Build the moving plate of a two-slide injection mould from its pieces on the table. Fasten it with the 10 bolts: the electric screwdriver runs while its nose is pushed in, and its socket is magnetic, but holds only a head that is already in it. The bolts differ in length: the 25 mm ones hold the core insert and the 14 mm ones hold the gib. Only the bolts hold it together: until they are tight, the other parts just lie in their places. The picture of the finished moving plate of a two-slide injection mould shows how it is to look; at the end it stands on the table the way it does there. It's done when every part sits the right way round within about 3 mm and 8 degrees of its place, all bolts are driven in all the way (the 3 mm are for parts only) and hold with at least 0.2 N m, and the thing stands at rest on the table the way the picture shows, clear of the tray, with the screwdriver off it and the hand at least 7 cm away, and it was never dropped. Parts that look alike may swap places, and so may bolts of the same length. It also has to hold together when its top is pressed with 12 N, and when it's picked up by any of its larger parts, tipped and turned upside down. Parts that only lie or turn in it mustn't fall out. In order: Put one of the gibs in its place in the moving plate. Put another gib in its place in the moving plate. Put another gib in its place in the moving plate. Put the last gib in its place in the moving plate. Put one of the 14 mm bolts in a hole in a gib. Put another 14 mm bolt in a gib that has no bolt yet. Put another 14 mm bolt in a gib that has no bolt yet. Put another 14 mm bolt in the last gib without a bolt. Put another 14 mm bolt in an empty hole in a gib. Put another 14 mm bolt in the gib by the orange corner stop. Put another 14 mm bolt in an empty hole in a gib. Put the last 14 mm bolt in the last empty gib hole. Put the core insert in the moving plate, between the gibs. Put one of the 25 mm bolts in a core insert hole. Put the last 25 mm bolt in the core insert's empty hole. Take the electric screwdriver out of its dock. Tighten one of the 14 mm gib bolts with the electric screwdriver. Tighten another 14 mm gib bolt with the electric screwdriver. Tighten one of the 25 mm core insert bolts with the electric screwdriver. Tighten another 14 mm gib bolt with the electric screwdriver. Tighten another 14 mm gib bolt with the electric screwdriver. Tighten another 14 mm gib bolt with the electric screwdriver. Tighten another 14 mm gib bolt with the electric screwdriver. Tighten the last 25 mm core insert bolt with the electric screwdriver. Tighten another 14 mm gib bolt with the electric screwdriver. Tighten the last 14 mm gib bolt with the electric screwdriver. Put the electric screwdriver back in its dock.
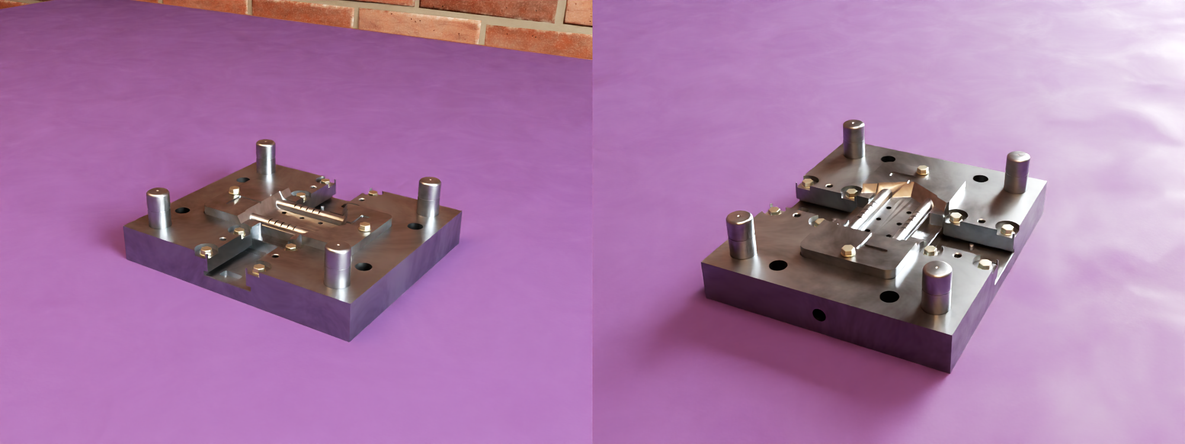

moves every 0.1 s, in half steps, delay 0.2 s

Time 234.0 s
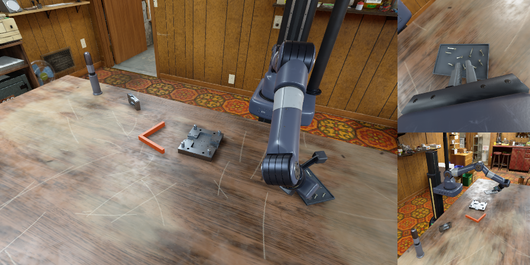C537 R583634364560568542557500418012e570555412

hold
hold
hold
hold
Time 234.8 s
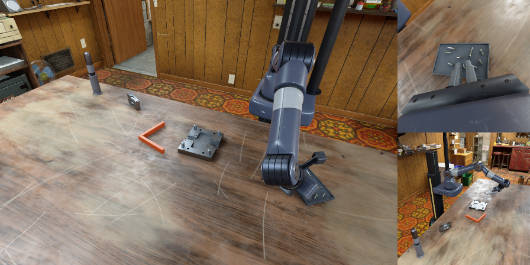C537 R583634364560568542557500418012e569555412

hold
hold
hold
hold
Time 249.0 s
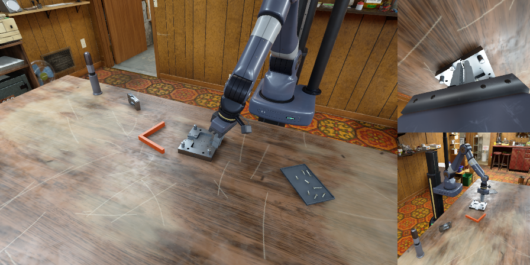C537 R517631405479597508442494419006e562512448

R500504502
hold
R498500502502500502500
R498500502504500508500
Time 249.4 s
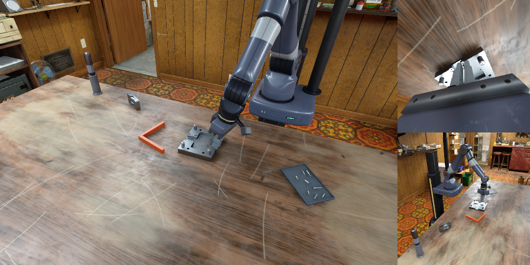C537 R517632405479597508442494419006e562512447

R500500502507500514500
R502502502509500522500
R502502502509500526500
R502502500509500528500
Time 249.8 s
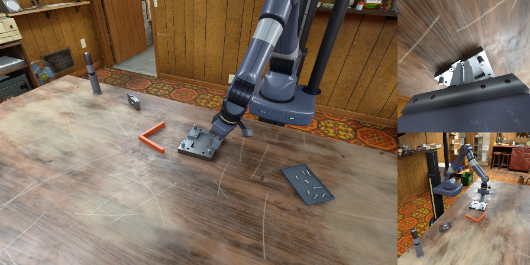C537 R517632405474596511442493419006e563513446

R502502500511500528500
R502504502511500526500
R502502502507500520500
R500500502502500510500
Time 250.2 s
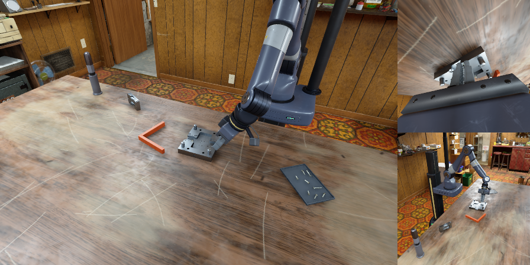C537 R518633405455587518444488418006e567515440

hold
hold
hold
hold
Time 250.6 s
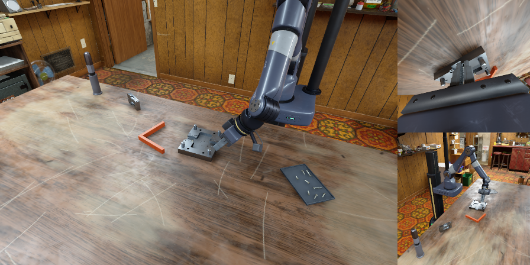C537 R518633405447582521445485418006e569516438

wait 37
R500498500500500500514
R500498500500500500507
R500500502
hold
hold
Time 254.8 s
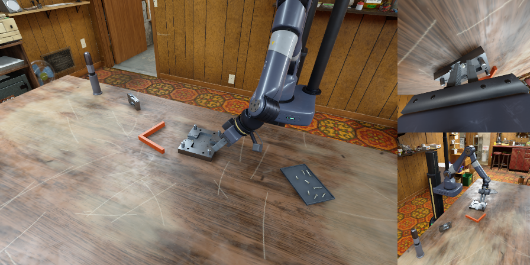C537 R518633405447582521445486418013e569516438

hold
hold
R500494500
R502488500
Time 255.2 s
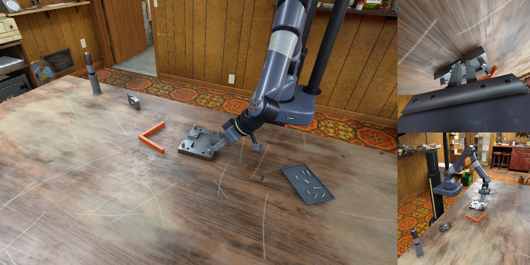C537 R518633405447582521445486418013e569517438

R504480500498500502500
R508474498494502504500
R520468489488506507500
R529466483482508509500
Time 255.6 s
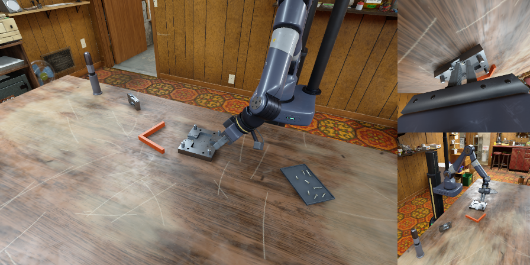C537 R518630404446582520445484418013e570515439

R539472478476510511500
R547480474471512513500
R549484472468512511500
R549486470466512510500
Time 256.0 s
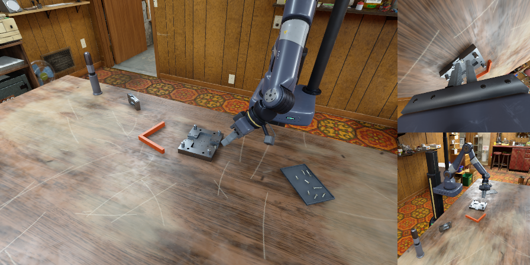C537 R525624400441580512442468425013e576511442

R549488470466512508500
R549490472466512506500
R547492472466512504500
R545494472466512500500
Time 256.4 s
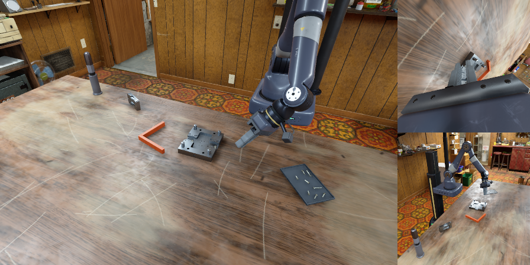C537 R536621393436577498438447442013e583508444

R545496470466512498500
R547496472466512498500
R549498472466512496500
R549498472466512494500
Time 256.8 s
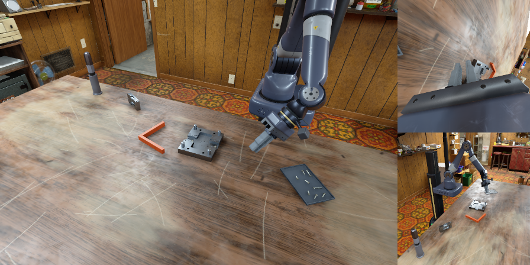C537 R547620387435575484434435463013e589507444

R547500472465512490500
R547500472467512487500
R545502472469512487500
R547504470467512487500
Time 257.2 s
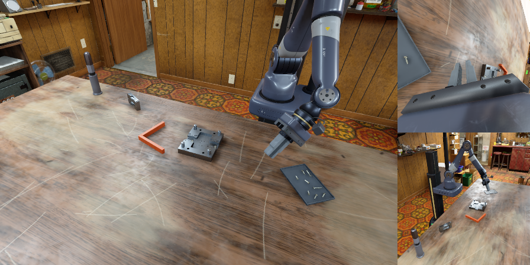C537 R557620380438573471427432487013e594507444

R545504470469510485500
R545504470469510483500
R545504472471512481500
R547506474471512479500
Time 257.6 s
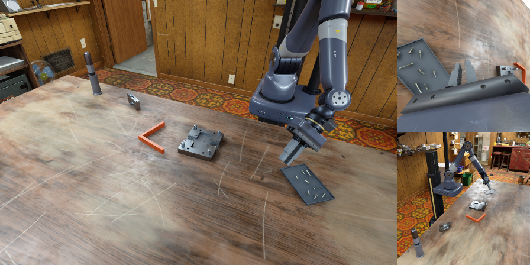C537 R568621374442571459421440509013e598508443

R545508476473512479500
R545512474475512477500
R545512474475514477500
R545512474475514477500
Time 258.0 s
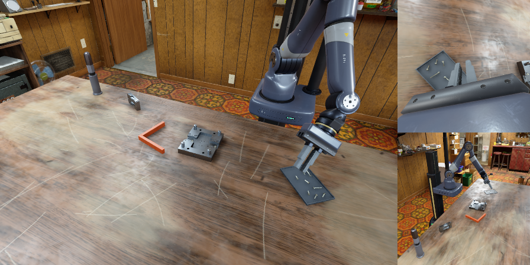C537 R578623368449570450414457528013e602509441

R543514474477512475500
R541514474477512473500
R539518474479512475500
R535522476483510479500
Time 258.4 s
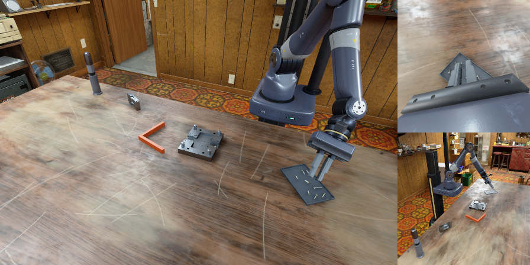C537 R588626362456569442412479543013e605512438

R527524483487508483500
R520522489491506486500
R510518496
R502510500
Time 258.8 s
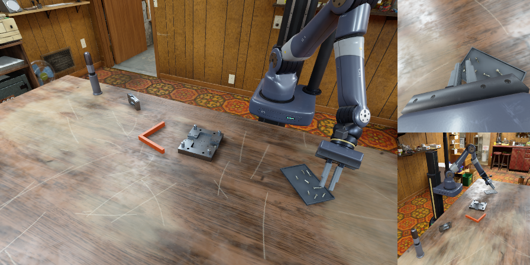C537 R595631357462568438414498551013e608517433

R498504502
hold
hold
hold
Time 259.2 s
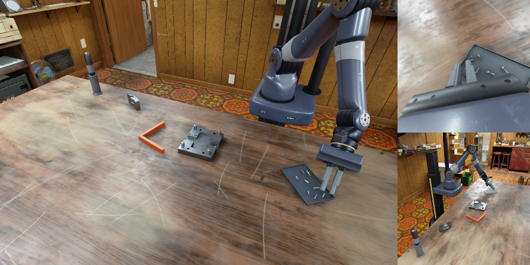C537 R596634356462568437414499551013e609519432

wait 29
R498502502
R498508502
R496510502
R496510502
R498506502500498498500
